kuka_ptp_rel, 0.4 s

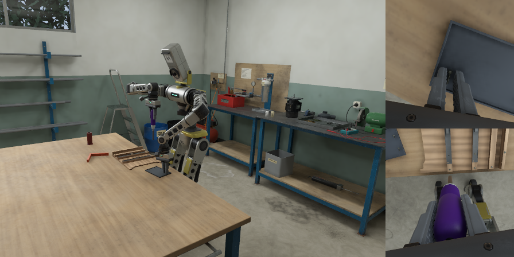R joints 95 6 -81 105 -84 98 89, 322 50 305, 1 0 -100, 17 -98 0, 33. L joints 82 57 -124 98 -106 56 66, 384 336 17, -2 10 -99, 29 -95 -10, 11. Torso joints 448. Base. Camera 1187 1720 708, -57 -78 -25, -81 58 3

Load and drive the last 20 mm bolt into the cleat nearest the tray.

R: GRIP(23.7)
L: PTP_REL {A1 -0.80, A2 2.57, A3 0.52, A4 0.80, A5 0.92, A6 -3.39, A7 -2.41}
